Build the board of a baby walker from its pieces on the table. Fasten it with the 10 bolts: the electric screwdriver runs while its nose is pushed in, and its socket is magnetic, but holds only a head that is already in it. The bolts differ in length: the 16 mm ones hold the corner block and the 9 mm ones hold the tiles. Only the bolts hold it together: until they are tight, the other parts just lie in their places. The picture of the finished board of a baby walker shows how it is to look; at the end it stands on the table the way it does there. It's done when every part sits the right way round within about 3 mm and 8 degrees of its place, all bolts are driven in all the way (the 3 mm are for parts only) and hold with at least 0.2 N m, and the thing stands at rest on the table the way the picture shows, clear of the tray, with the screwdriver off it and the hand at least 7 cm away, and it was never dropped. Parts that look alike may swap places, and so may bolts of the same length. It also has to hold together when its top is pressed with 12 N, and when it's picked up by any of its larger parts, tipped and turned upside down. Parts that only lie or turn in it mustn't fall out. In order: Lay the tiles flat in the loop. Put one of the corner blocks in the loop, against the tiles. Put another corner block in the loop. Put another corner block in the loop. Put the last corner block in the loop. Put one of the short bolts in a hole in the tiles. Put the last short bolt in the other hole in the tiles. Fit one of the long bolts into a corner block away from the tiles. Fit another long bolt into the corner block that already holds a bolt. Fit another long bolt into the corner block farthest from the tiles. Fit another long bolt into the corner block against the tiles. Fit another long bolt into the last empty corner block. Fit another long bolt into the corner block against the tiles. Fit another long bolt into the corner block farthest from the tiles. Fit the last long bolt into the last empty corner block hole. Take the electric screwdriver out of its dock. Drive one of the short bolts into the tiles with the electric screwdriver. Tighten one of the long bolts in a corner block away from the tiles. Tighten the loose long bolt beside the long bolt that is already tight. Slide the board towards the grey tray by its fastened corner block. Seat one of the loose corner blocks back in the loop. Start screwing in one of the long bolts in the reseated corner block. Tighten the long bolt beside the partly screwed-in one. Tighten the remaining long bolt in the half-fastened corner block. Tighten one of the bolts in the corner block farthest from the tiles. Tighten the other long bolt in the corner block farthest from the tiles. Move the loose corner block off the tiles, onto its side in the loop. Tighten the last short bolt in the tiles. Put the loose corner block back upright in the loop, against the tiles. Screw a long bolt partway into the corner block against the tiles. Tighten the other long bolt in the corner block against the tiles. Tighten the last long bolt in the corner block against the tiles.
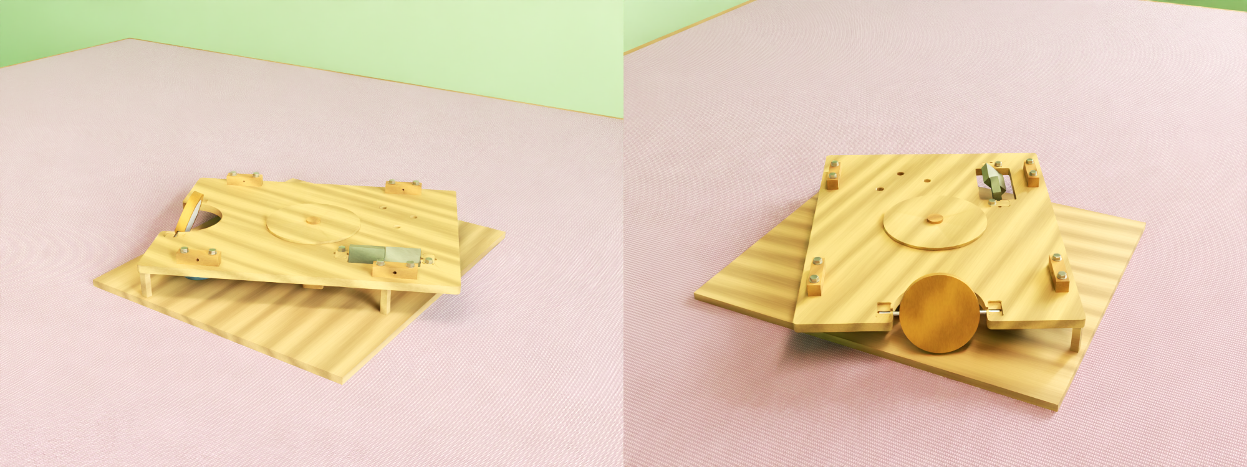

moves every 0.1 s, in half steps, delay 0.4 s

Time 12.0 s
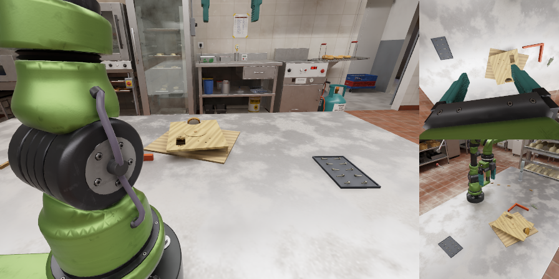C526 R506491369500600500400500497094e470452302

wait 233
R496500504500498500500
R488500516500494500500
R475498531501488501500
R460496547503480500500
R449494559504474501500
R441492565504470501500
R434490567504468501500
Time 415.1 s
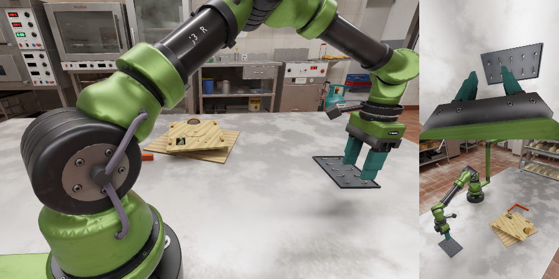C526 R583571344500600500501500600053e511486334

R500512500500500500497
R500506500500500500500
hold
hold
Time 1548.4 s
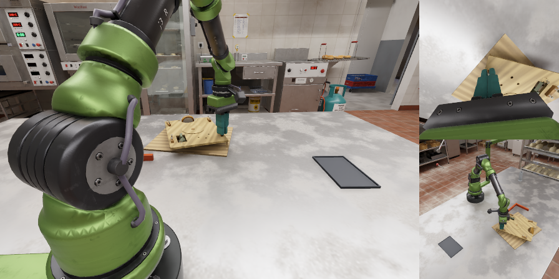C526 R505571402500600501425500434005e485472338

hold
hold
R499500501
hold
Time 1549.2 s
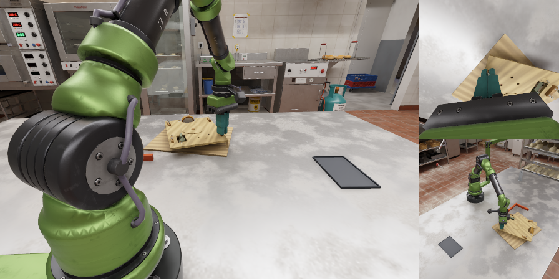C526 R505571402500600501425500434005e485472338

hold
hold
hold
hold
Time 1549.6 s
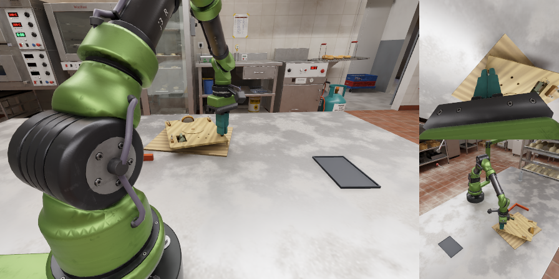C526 R505571402500600501425500434005e485472338

hold
hold
hold
hold
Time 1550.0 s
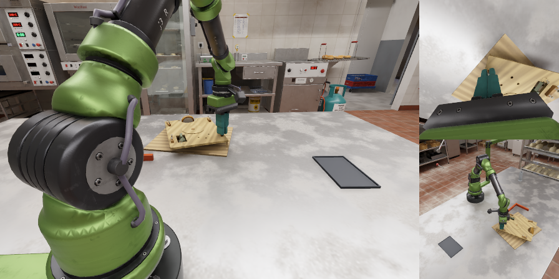C526 R505571402500600501425500434005e485472339

hold
hold
hold
hold
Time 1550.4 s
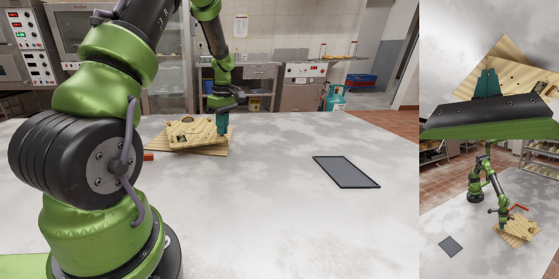C526 R505571402500600501425500434005e485472339

hold
hold
hold
hold
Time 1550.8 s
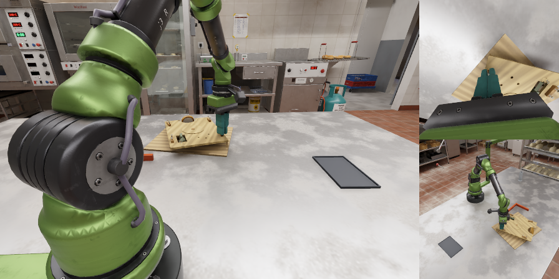C526 R505571402500600501425500434005e485472339

R497506500
hold
hold
R499508501
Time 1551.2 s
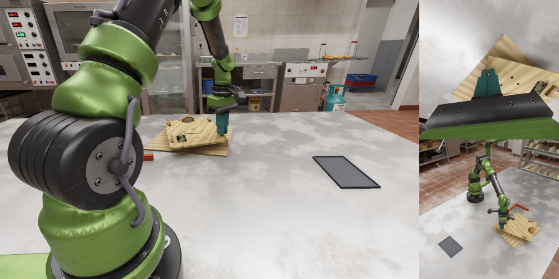C526 R505571402500600501425500434005e485472339

R499510501
hold
R499512501
hold
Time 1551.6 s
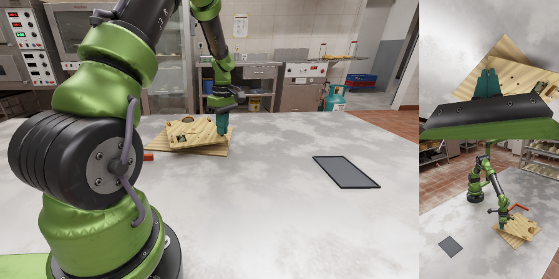C526 R505571402500600501425501434005e485472338

hold
hold
hold
hold
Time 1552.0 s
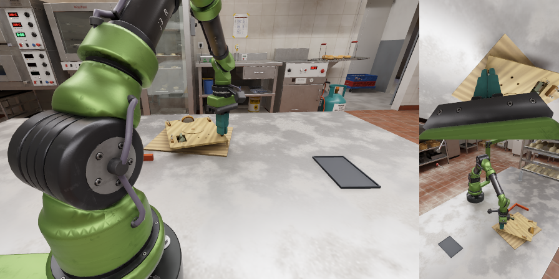C526 R505571402500600501425500434005e485472339

hold
hold
hold
hold
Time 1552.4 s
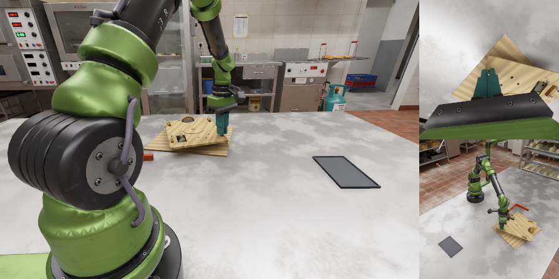C526 R505571402500600501425500434005e485472339

hold
hold
hold
hold
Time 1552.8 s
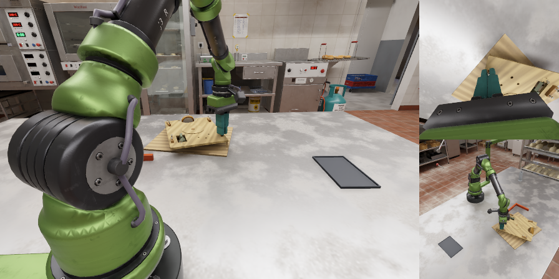C526 R505571402500600501425500434005e485472339

hold
hold
hold
hold
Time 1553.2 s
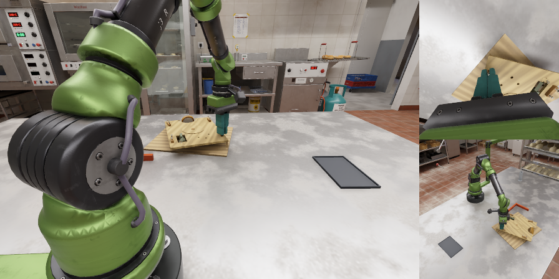C526 R505571402500600501425500434005e485472339

hold
R500512500
R500514500
hold
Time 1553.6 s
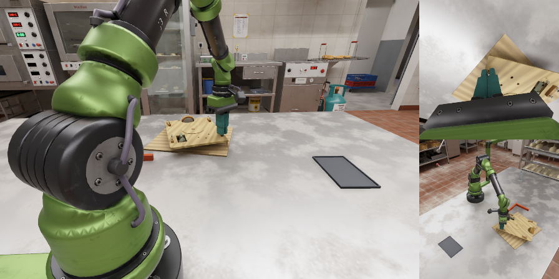C526 R505571402500600501425500434005e485472339

R499516501
R499518501
hold
hold
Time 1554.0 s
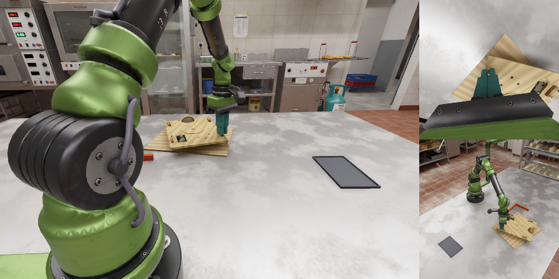C526 R505571402500600501425500434005e485472339

hold
hold
hold
hold
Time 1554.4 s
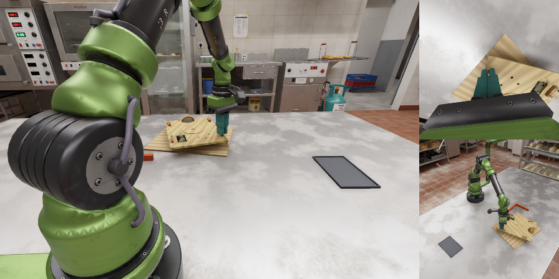C526 R505571402500600501425500434005e485472339

hold
hold
hold
hold
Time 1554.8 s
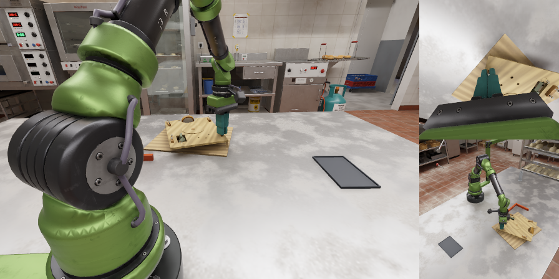C526 R505571402500600501425500434005e485472339

hold
hold
hold
hold
hold
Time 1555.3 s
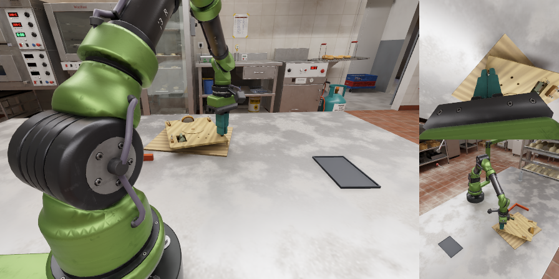C526 R505571402500600501425500434005e485472339

hold
hold
hold
R499520501
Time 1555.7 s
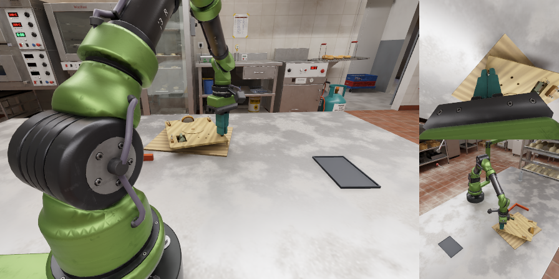C526 R505571402500600501425500434005e485472339

hold
hold
hold
R497520500
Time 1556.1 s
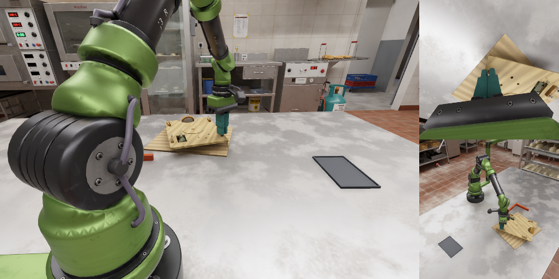C526 R505571402500600501425500434005e485472339

hold
hold
hold
hold
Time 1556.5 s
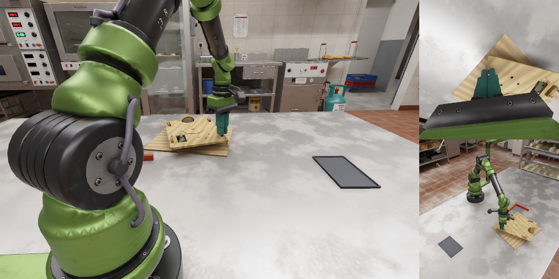C526 R505571402500600501425500434005e485472339

hold
hold
hold
hold
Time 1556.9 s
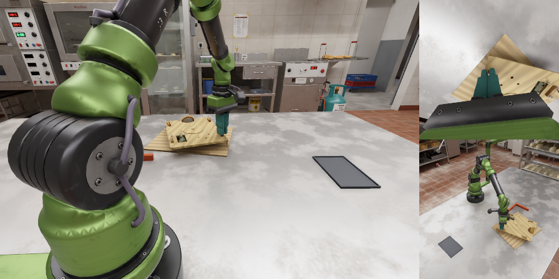C526 R505571402500600501425501434005e485472338

hold
hold
hold
hold
